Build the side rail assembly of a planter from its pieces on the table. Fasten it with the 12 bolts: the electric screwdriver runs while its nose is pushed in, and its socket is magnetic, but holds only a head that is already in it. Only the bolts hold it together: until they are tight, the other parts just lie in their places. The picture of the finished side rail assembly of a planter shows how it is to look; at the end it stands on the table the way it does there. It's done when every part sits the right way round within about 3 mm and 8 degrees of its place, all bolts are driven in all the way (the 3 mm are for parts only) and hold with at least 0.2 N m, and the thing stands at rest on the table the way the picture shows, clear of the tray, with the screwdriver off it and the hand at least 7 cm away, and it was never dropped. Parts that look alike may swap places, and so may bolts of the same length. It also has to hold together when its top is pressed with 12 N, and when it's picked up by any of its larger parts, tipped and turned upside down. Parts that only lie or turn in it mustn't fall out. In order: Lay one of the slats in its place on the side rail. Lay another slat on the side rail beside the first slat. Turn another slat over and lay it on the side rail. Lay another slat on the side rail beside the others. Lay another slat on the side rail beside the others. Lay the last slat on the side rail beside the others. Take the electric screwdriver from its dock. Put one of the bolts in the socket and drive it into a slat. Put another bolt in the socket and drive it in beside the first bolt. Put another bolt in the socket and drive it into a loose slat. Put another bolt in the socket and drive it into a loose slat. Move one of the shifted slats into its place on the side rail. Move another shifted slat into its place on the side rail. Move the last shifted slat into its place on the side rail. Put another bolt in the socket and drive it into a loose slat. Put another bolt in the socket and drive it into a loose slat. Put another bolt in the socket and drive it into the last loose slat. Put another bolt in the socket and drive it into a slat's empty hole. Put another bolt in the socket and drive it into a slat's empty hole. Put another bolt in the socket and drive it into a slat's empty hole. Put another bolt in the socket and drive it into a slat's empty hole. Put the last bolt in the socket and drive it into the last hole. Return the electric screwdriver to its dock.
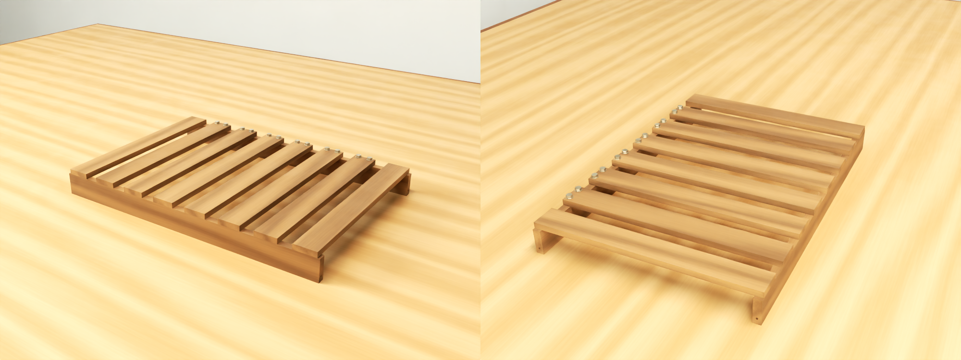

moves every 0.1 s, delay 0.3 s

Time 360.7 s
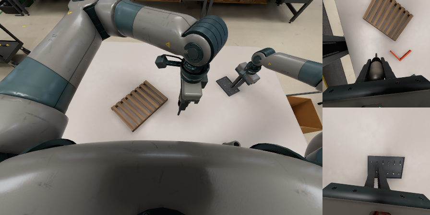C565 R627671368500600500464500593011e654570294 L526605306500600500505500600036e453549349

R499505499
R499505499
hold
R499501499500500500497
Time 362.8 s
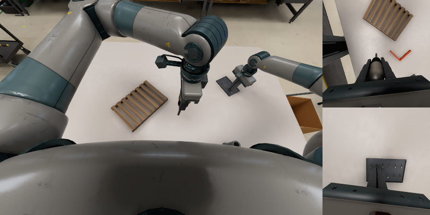C565 R627675368500600500464500593002e653573294 L526605306500600500505500600036e454549349

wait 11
L498498499
L493498503
R499498498 L486498507
R499495498 L474499516
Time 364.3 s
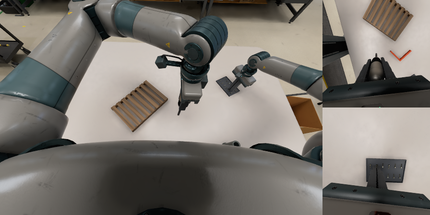C565 R627675368500600500464500593002e652576293 L526605306500600500505500600036e454549349

R499491499 L462500523
R499482499 L452501530
R496473500 L445502534
R481470499500501504500 L443502536
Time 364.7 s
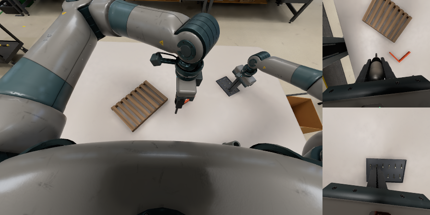C565 R626674367500600500464500593002e652575293 L519605310500600500505500600036e445550350

R462472499500502508500 L443503537
R445479499500503512500 L444503538
R436487499500504514500 L444503538
R431492499500504515500 L443503537
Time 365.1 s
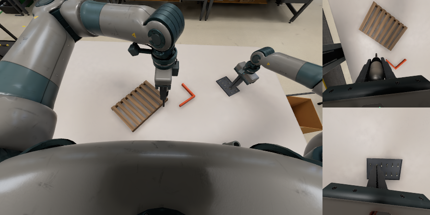C565 R622666367497600500465499594002e654573292 L503607321500600500505500600036e422552347

R429495500500505516500 L442502536
R428495501500505517500 L442502536
R428495501500504517500 L442502536
R426495501500504517500 L443502535
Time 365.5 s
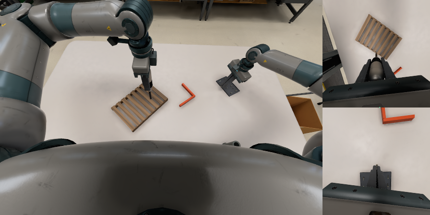C565 R602663367482598501470494595002e652575294 L485608333500600500505500600036e401553340

R425494501500504516500e484516515 L443502534
R425495500499504516500 L442502534e457497470
R427495500499504516500 L441501536
R427496499499504517500 L441501537501501501500
